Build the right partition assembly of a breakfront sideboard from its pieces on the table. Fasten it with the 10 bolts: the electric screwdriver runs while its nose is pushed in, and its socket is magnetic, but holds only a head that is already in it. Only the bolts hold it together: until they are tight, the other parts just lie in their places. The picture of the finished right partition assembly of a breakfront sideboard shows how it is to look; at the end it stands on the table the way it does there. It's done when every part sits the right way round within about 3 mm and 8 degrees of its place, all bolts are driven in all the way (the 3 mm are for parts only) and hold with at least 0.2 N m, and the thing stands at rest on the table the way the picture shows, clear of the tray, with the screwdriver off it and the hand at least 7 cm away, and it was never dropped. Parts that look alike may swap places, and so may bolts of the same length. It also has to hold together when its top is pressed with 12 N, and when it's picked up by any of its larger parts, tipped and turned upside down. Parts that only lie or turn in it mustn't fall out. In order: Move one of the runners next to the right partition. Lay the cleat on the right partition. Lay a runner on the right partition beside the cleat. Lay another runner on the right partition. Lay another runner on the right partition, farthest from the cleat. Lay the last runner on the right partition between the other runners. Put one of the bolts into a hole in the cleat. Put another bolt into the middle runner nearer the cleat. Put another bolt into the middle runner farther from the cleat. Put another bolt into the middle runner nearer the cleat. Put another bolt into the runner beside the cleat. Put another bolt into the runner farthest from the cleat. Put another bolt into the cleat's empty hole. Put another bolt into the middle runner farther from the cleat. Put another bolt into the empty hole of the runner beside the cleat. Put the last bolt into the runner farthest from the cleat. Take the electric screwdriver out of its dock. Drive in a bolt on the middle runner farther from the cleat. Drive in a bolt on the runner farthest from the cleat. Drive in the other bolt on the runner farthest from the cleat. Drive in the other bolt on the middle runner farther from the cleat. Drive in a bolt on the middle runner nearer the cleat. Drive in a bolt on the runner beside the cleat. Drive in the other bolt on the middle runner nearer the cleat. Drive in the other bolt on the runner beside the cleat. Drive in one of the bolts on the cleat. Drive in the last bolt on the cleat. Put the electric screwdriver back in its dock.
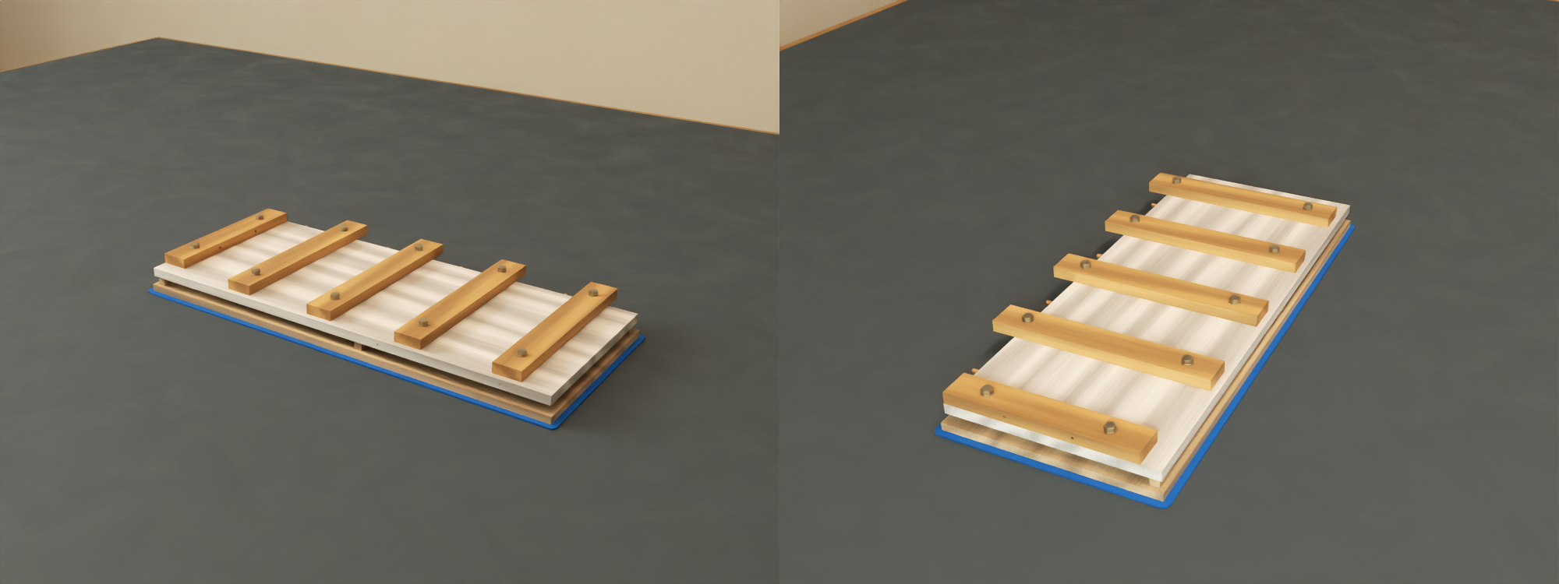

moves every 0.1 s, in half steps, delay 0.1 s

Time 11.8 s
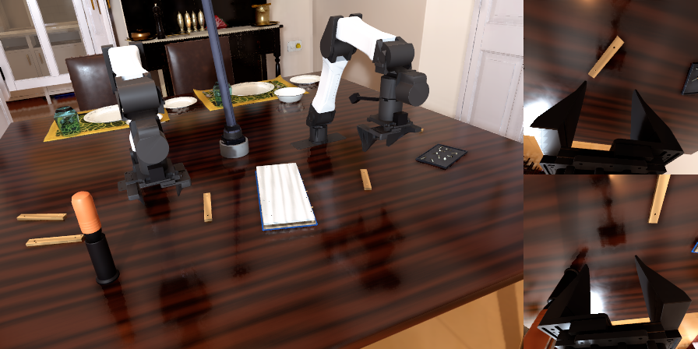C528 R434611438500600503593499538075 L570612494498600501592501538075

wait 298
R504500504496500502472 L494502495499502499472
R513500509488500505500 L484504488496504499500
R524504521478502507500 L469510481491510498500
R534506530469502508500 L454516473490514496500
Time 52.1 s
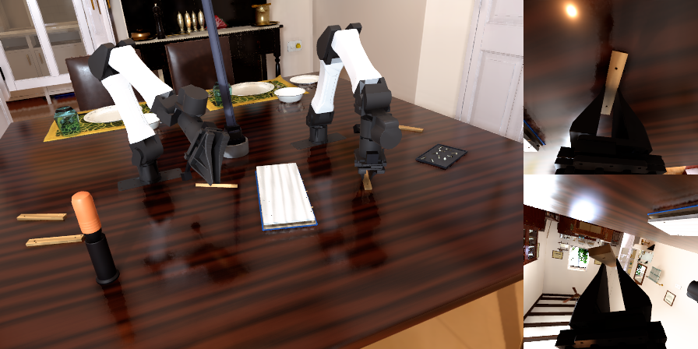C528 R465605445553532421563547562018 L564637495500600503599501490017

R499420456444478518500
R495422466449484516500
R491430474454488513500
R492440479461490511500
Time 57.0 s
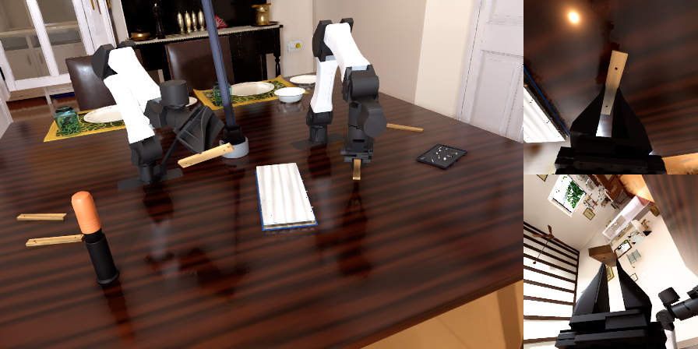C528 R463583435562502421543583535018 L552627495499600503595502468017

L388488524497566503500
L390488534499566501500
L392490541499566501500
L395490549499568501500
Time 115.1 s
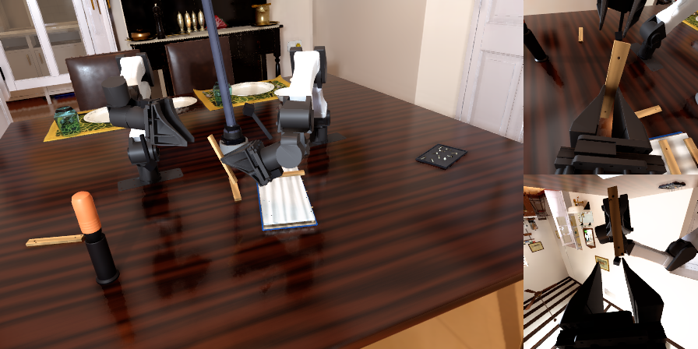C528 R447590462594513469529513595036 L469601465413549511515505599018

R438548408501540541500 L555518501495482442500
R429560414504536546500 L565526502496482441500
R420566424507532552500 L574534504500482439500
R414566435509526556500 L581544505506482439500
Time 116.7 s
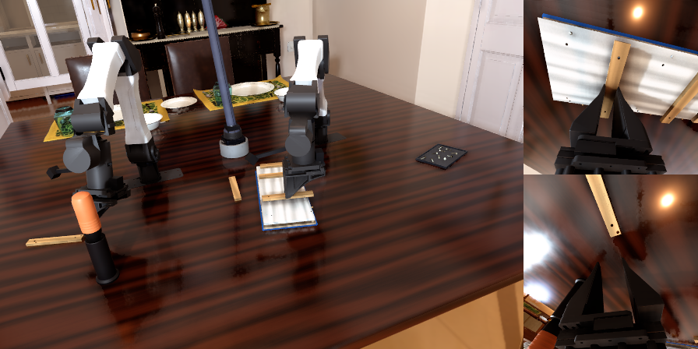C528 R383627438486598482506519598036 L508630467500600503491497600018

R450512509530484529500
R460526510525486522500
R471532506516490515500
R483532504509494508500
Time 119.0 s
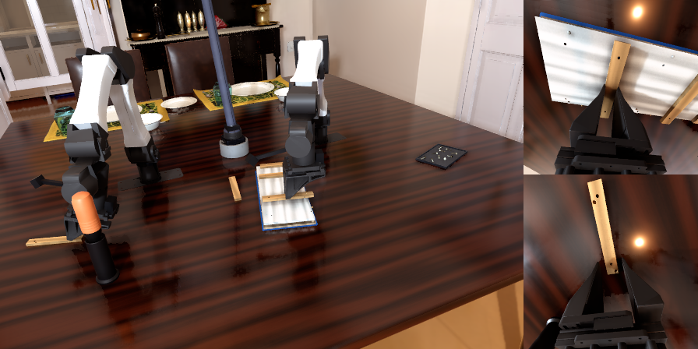C528 R373634440469595499492498600036 L507631467500600504491496600018

R499516501 L502514494501500499500
R500518503 L504516496
hold
hold
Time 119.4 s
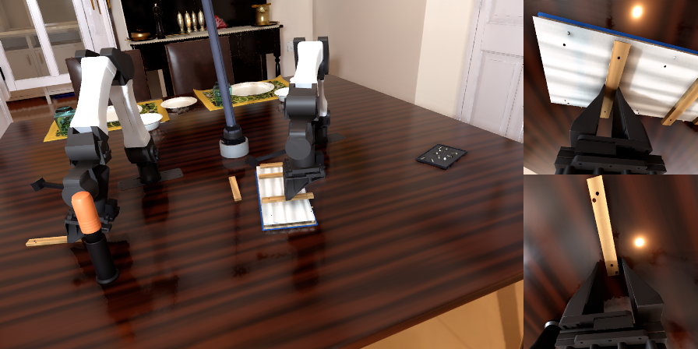C528 R373636440469595499492498600036 L507632467500600504491496600018

hold
R500508503501502499464
hold
hold
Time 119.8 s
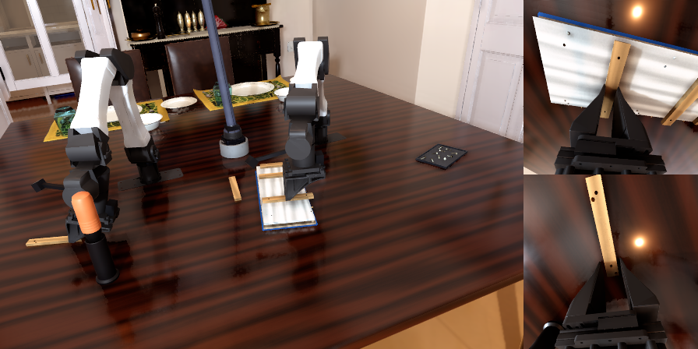C528 R373636440469595499493498600018 L507632467500600504491496600018

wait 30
L500508497
L500500497500500500515
L503498497500500500514
L500498497
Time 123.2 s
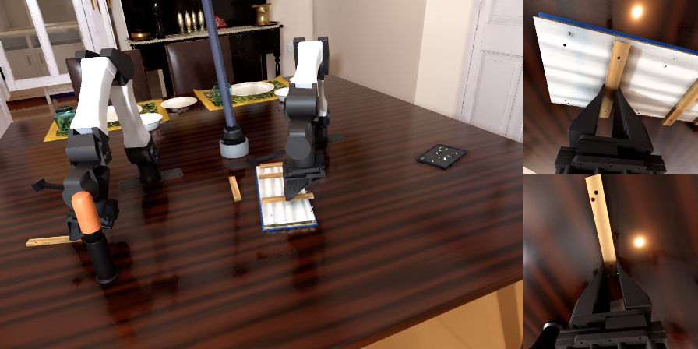C528 R373636440469595499493498600018 L507632467500600504491496600033

R499492499500500500500 L501484496499500499500
R496466496499500501500 L505464494496498499500
R502446494494500500500 L503448497497500503500
R514432491487500497500 L493434505498504511500
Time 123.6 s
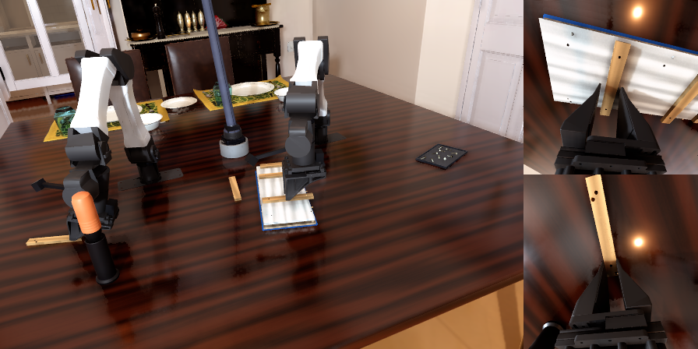C528 R373634441469595501492497600018 L508629467500600504491496600032

R533432499477502490500 L484430512500508524500
R556442512464500484500 L479438521504510538500
R576456508455500476500 L476438524503512551500
R586474499451502468500 L473432522501514559503
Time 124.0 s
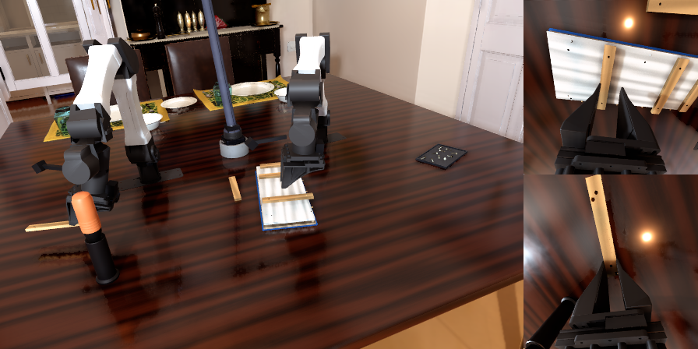C528 R381622441476596483493516598018 L504620470483598509498491600032

R595484480452504460500 L475424523495514563500
R600488471455504455500 L477418520493514563500
R606484465457502452500 L485412516488512562500
R608478465460498449500 L491408510483508562500
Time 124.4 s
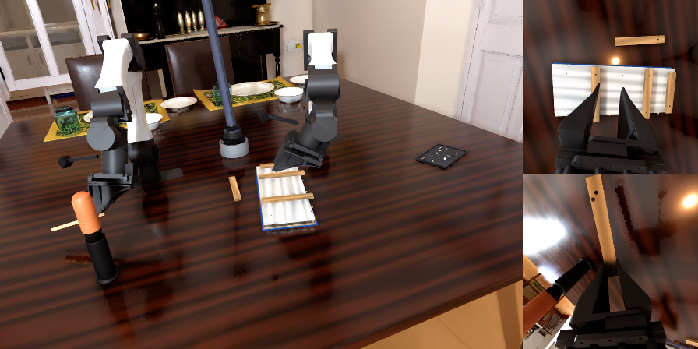C528 R399619436500589454504546589018 L499607473446583510510495599035

R614470470463494446500 L499404510478504561500
R615464476467492444500 L505402507475502561500
R618458484472490444500 L510402501471500557500
R616454493477486445500 L515406498468496554500
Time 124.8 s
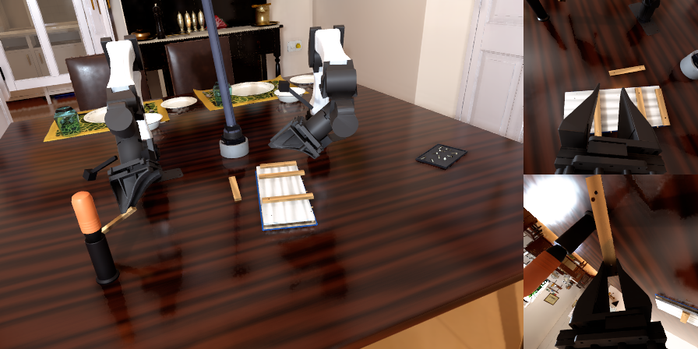C528 R421613430531570436521561576018 L498591474417556503512512598035

R612448503478482446500 L515416498469494547500
R610444512481478446500 L515424498471494541500
R608440523485476447500 L501442499478496531500
R605438532490472448500 L487462502484498521500
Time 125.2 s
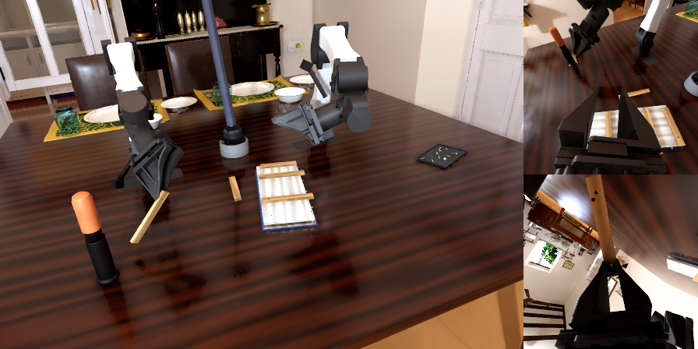C528 R442603431560545434535560572018 L500577473404528494503531595035

R600436541493470451500 L483478504491498513500
R597436548493468454500 L480484504
R592434559494464455500 L483486507
R582434567496462456500
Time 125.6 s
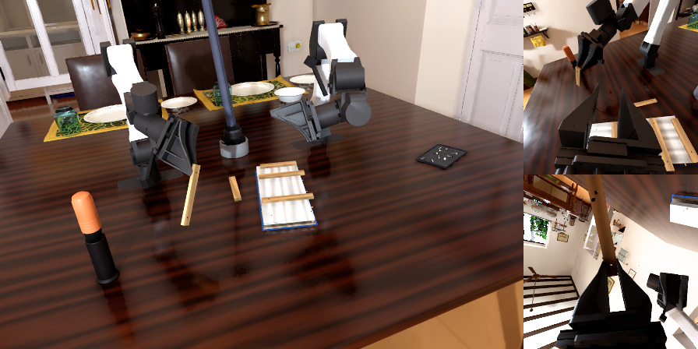C528 R461592438582519446538551577018 L498575473403521491499535594035

R574438573499460459500
R570446581502456464500
R563450585504454469500
R555456589504454471500
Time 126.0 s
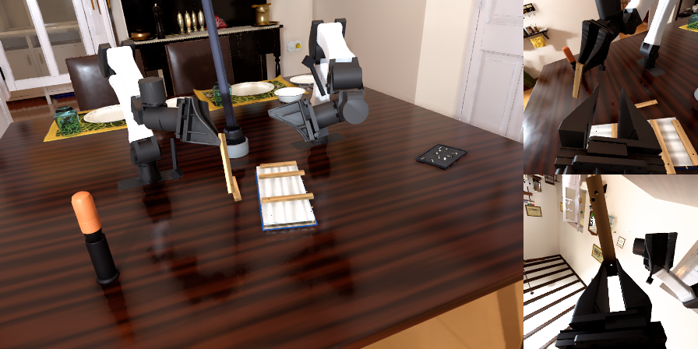C528 R475579452595495470529542586018 L498575473403521491499535594035

R544466587504458477500
R533474580503462481500
R524478572502466486500
R519486563501470490500
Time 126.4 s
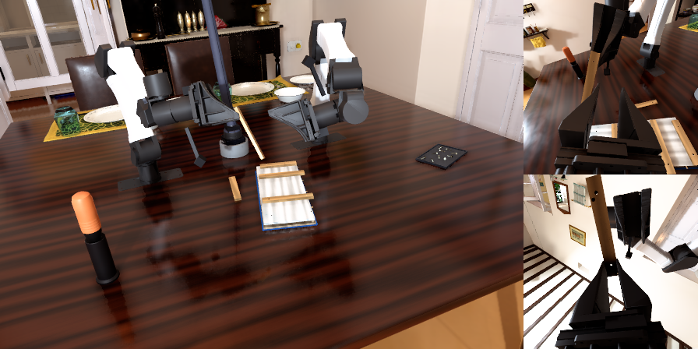C528 R483571467598480496512538592018 L498575473403521491499535594035

R513492552501474493500
R508496542501480496500
R505500528501488499500
hold
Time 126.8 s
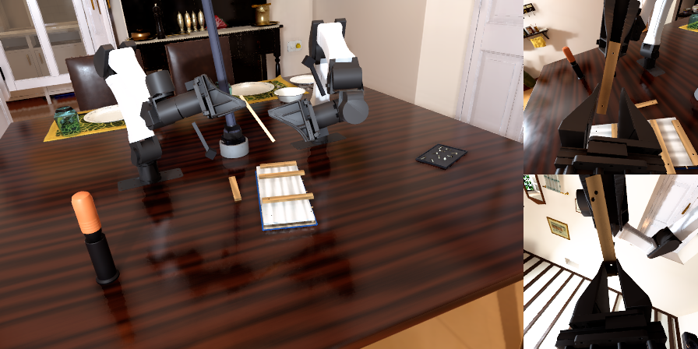C528 R485568476596475510500537593018 L498575473403521491499535594035

R499504510500496500500
hold
hold
hold
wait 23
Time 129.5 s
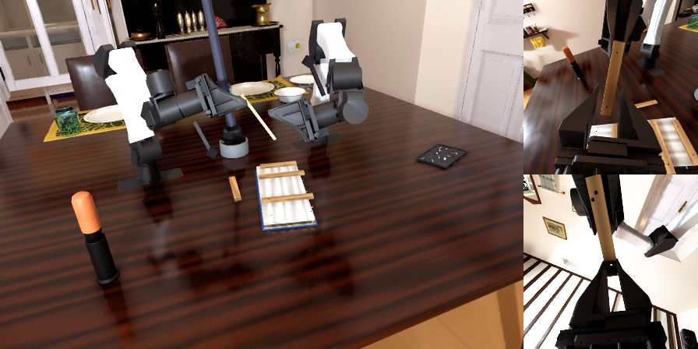C528 R486568476596475511499537593018 L497575473403521491499535594035

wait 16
L490492505497502500500
L485498502499502499500
L480502501500502497500
L480504504
L482502505
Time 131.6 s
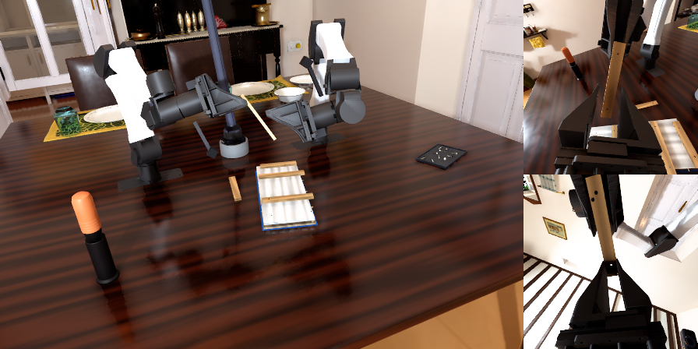C528 R486568476596475511499537593018 L495576472403522492500535594035

L483502504
L482500503
L482500505
L485498505499502499500
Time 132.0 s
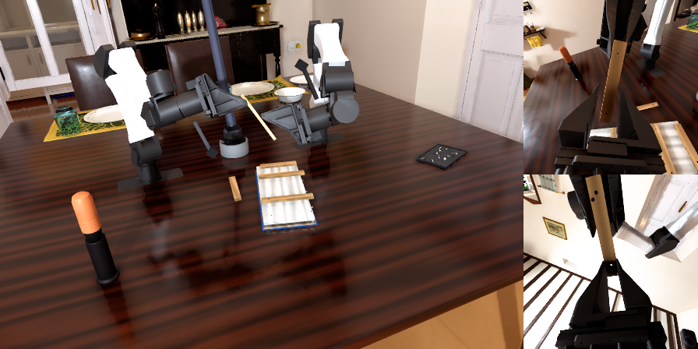C528 R486568476596475511499537593018 L492577472403522492500534594035

hold
hold
L496494502497500497465
hold
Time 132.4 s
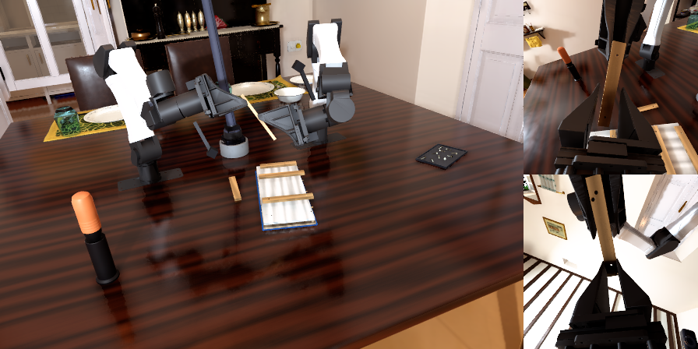C528 R486568476596475511499537593018 L491577473403522493501534594035

hold
hold
hold
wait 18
R499502507500496500518
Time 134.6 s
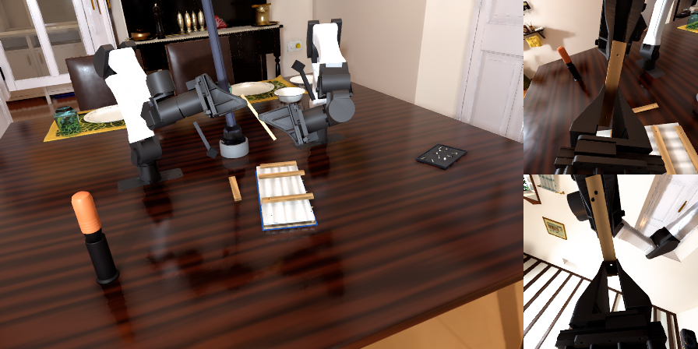C528 R486568476596475511499537593018 L491577473403522493501534594018

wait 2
R500504506500498500500
R497502503 L497496503
R486502501500500500500 L507500498500500497500
R473504500499500499500 L516508490502498494500
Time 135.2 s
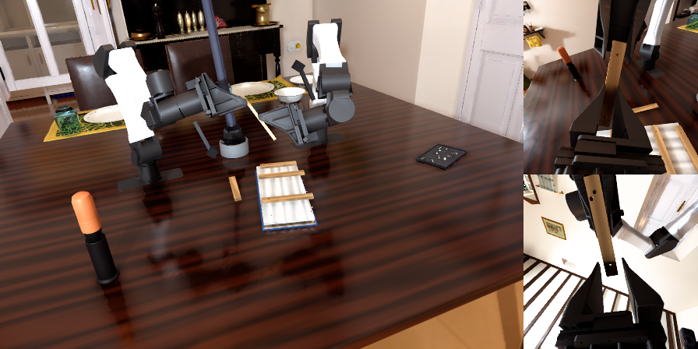C528 R485568477596475511498537593036 L492577473403522493501534594018

R454508497 L522522482503496484500
R445512489501502499500 L522540475507492474500
R456518459517512505500 L515558471513490461500
R476522428533522511500 L509568468515490452500
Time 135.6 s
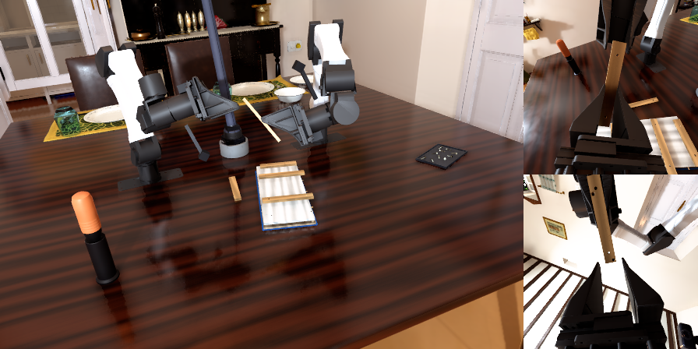C528 R477571474596475509501535594036 L494581470406533491502531595018

R493528408542530516500 L514578459516486445500
R501530399542534519500 L521584452516484442500
R497538401544538520500 L524592449522484442500
R490546409544538523500 L527598449525484445500
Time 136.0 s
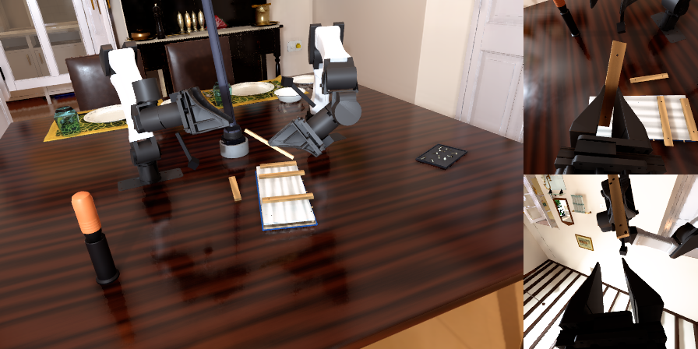C528 R476577457598487484517510598036 L498596462426566487502521598018

R482554418546538527500 L531602453528484450500
R474558427544538528500 L530600460528486456500
R464560439542536531500 L526594470526488462500
R456562448540536533500 L524588479522492466500
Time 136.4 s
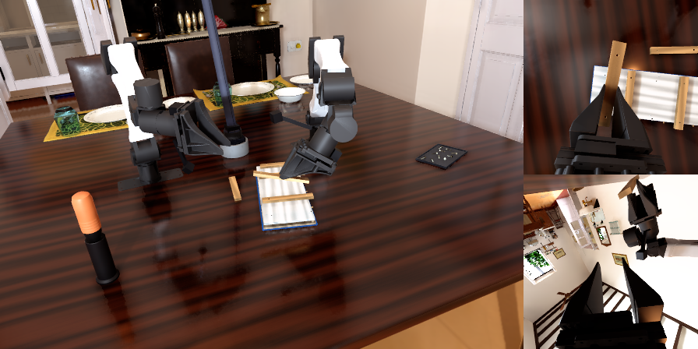C528 R472588443591513460541486590036 L504614453452587494496505600018

R448562459540536536500 L519578485517494475500
R442560472539534537500 L511568488509496484500
R434556484539532540500 L504560498506498490500
R426552493538530542500 L500554503505498494500
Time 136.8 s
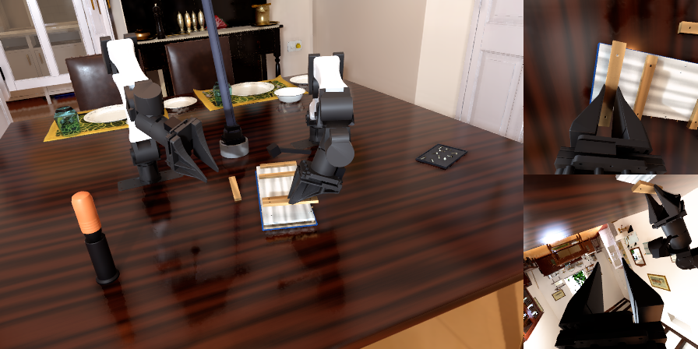C528 R462600437573546450565476572036 L508626450465594500492498600018

R420544506538528544500 L499544507
R416538517538526544500
R415528527535524545500
R417518534532520542500 L497516503504500498500
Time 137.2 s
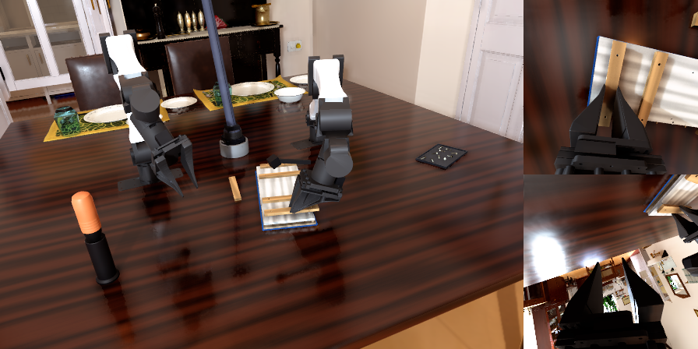C528 R447609440547576455583480553036 L508630450466594501492496600018

R424508537529516539500
R431500535528512535500
R441496531523510531500
R449492527520508526500
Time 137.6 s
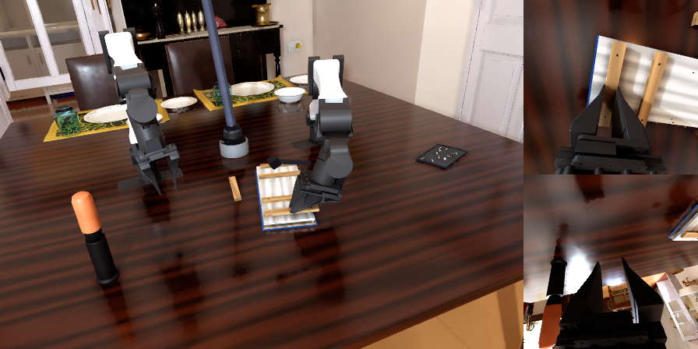C528 R433611448521593469591493541036 L508631450466594501492496600018

R460492521514504520500
R468492515511504515500
R481494507
hold
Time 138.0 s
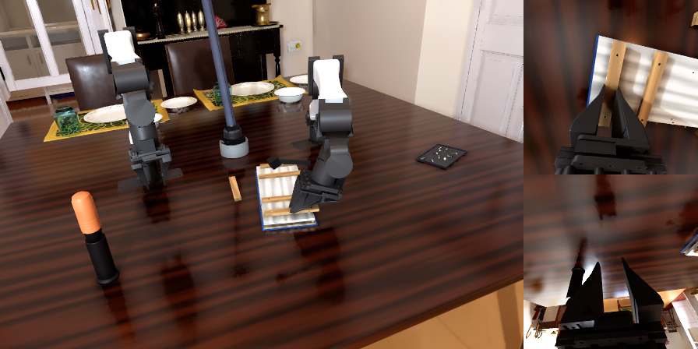C528 R426610452509597477593500538036 L508631450466594501492496600018

R494496498500500503500
hold
hold
R496498496
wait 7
L499506501501502499500
L499496499500502500500
L497494500499504499500
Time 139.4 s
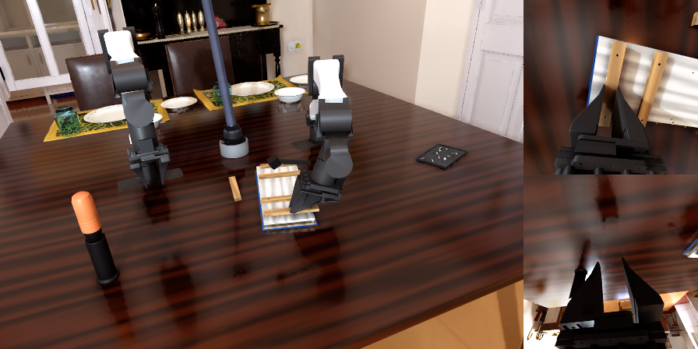C528 R426610452509597477593500538036 L508630450466594501492496600018

hold
L499510501503502500500
L499522504506502500500
L496522504
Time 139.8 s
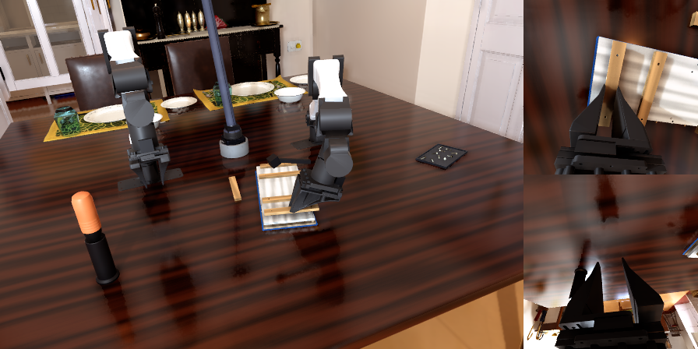C528 R426610452509597477593500538036 L508631450466594502493495600018

hold
L500512503
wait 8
L504514498500500497500
L511516491498500493500
L508516491498500493500
hold
hold
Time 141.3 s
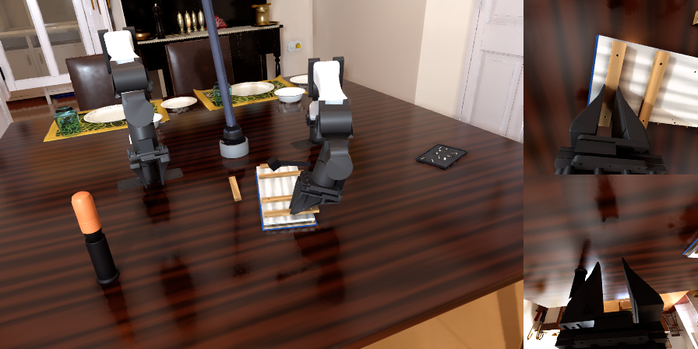C528 R426610452509597477593500538036 L508631450466594501493496600018

hold
L509516492
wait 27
L505508494498500496500
L501498496499500499515
L503496497500500500514
hold
hold
hold
hold
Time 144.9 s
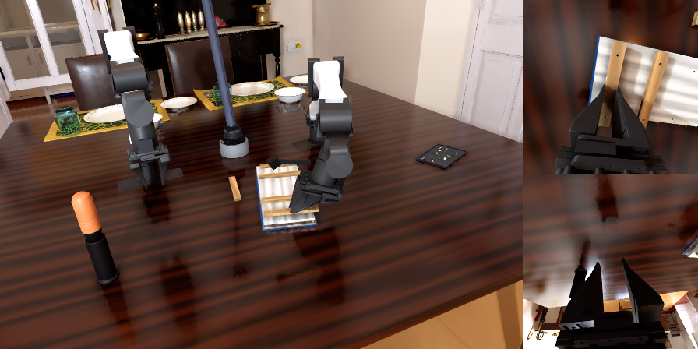C528 R426610452509597477593500538036 L509631450466594501492496600030

hold
L496486499497502500500
L490464499496504502500
L487450502492506503500
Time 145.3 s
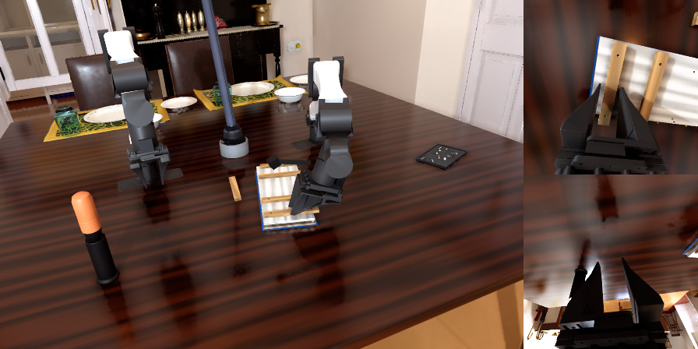C528 R426610452509597477593500538036 L508630450466594501493496600032

L482444505486510504500
L464452519483522498500
L443464535483536493500
L427478550481550488500
